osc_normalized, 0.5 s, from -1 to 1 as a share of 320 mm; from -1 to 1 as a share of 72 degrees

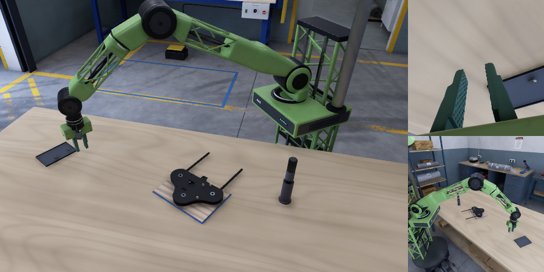R 1038 -126 51, 1 -5 -100, 97 24 0, 27. Base. Camera 1030 1103 923, -34 -73 -59, -91 42 0

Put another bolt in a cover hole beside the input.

[0.118, -0.141, -0.003, -0.014, 0.000, -0.525, 0.47, 0.000, 0.000, 0.000]
